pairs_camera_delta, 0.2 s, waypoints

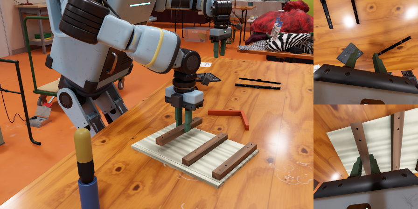R 83 68 953, 1 93 37, 74 24 -63, 22. L 295 -238 1435, 2 93 37, -69 28 -67, 44. Base. Camera 471, -2 -93 -37

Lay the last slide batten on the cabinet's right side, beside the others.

R: position x=-1 y=+12 z=+4 rotation rx=+0.0 ry=+0.1 rz=-0.1 grip=-22 | L: position x=+0 y=+0 z=+0 | base forward=+0 left=+0 turn_left=+0.0
